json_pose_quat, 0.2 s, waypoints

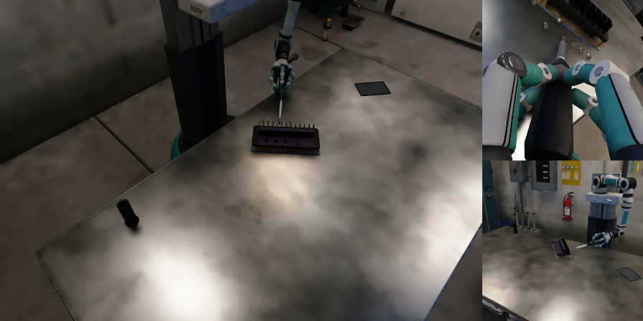R 400 87 60, 59 -74 -32, -81 -51 -30, 26, tips 0 -22 143, 15 -5 143, 5 16 142, -18 15 144, -25 -11 145. Base. Camera 1103 -917 973, -45 46 -76, 73 69 -1
{"arm": {"position": [0.400, 0.087, 0.060], "rotation": [0.167, 0.667, -0.466, 0.557], "gripper": 0.026, "thumb": [0.000, -0.022, 0.143], "index": [0.015, -0.005, 0.143], "middle": [0.005, 0.016, 0.142], "ring": [-0.018, 0.015, 0.144], "little": [-0.025, -0.011, 0.145]}, "base": [0.000, 0.000, 0.000]}

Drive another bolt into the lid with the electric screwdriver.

{"arm": {"position": [0.410, 0.070, 0.061], "rotation": [0.167, 0.667, -0.465, 0.558], "gripper": 0.011, "thumb": [-0.001, 0.002, 0.128], "index": [-0.013, 0.003, 0.123], "middle": [-0.005, -0.010, 0.121], "ring": [0.001, -0.019, 0.113], "little": [0.013, 0.007, 0.113]}}
